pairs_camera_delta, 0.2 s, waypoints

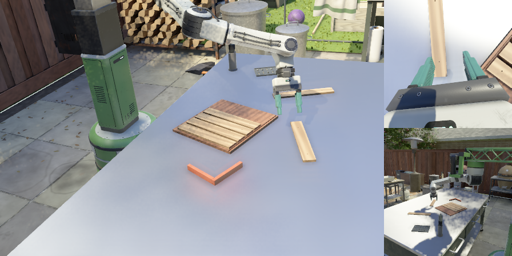R 358 -64 1473, 11 99 0, -99 11 0, 62. Base. Camera 1559, -10 -86 -50

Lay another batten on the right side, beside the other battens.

position x=+25 y=+4 z=-13 rotation rx=+0.1 ry=+5.2 rz=+2.0 | base forward=+0 left=+0 turn_left=+0.0
